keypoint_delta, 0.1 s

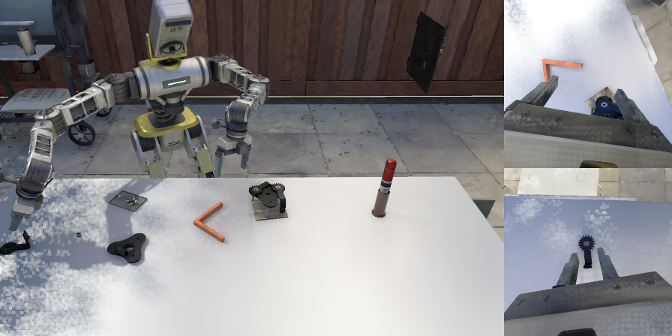R -708 819 875, -55 83 -10, -28 -7 96, 35. L -67 781 1099, -15 98 -11, 73 18 66, 105. Base. Camera 1685, 0 58 82, 100 -1 0

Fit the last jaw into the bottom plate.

R486518492489493495498500497 L500500500 B500500500
